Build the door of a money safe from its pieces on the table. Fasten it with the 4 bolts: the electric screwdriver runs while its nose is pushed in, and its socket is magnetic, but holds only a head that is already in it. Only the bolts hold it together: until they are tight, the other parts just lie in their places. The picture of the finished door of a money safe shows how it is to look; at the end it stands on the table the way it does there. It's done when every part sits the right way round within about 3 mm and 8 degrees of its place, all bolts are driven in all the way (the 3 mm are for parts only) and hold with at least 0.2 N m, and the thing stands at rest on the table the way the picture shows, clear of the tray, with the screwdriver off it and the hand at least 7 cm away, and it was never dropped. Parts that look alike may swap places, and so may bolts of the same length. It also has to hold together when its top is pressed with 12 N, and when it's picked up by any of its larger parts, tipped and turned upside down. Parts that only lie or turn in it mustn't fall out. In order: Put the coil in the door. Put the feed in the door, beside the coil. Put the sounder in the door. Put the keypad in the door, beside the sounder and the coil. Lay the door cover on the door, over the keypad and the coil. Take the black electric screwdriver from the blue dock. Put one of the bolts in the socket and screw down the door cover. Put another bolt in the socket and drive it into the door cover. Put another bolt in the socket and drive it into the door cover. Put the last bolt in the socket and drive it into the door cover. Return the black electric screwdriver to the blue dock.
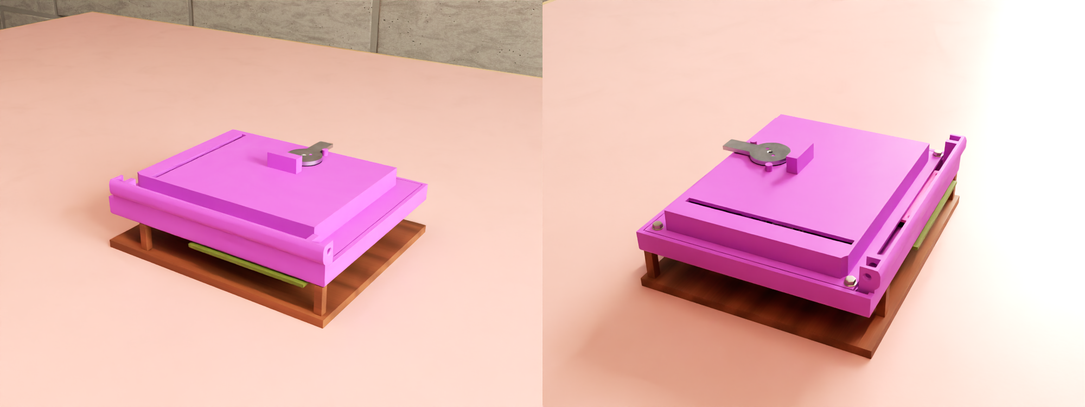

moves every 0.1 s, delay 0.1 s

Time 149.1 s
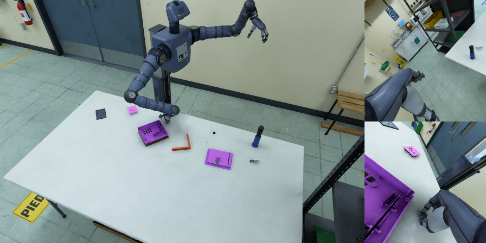C546 R471818561500600500452500588002t516534624i516558625m507545563r490543556l478541551e417736539 L632683629500600500421500561096t515512623i521394624m504394625r487393622l472396602e609696694

hold
hold
hold
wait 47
R500498500
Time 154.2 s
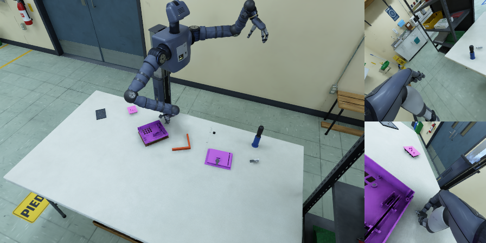C546 R471818561500600500452500588003t516533624i516557625m507545563r490543556l478541551e417736539 L632683629500600500421500561096t515512623i521394624m504394625r487393622l472396602e609696694

R500491499
R499483497499500500500
R495476489497500500500
R491473480495500501500
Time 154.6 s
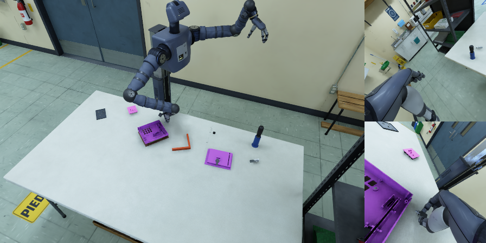C546 R471811558500600498452502588003t516533624i516557625m507545563r490543556l478541551e416730537 L633683629500600500421500561096t515512623i521394624m504394625r487393622l472396602e609696694

R487473471493501502500
R485473465492502502500
R483478462491502502500
R483485462491501502500
